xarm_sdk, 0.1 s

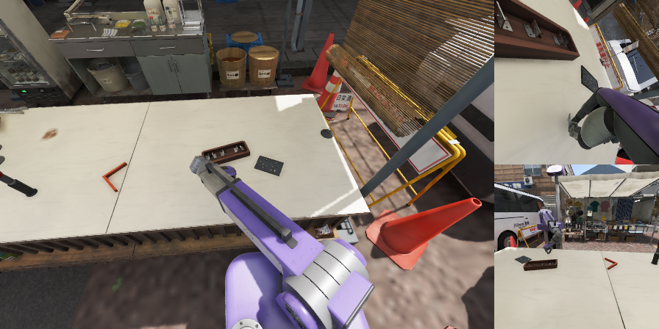R 543 206 796, -26 -18 -95, 56 -83 0, 0, tips 15 43 121, 17 55 121, 7 33 70, -8 29 64, -17 31 56. Base. Head -5 54. Camera 29 166 1653, 59 -5 -81, -9 -100 0
arm.set_servo_cartesian([543.4, 206.2, 796.1, -179.8, 18.4, 34.4])
arm.set_gripper_position(0)
arm.move_thumb(15.5, 42.7, 120.9)
arm.move_index(16.9, 54.8, 120.6)
arm.move_middle(6.6, 32.9, 70.2)
arm.move_ring(-8.1, 28.9, 64.3)
arm.move_little(-16.5, 31.2, 56.2)
base.move(0.0, 0.0, 0.0)
head.move(-5.0, 54.0)

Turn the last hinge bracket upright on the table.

arm.set_servo_cartesian([544.1, 206.9, 794.4, -180.0, 27.0, 39.8])
arm.move_thumb(16.7, 52.7, 117.0)
arm.move_index(18.2, 45.5, 117.4)
arm.move_middle(6.6, 32.6, 70.0)
arm.move_ring(-8.3, 28.8, 63.1)
arm.move_little(-16.1, 31.2, 56.9)
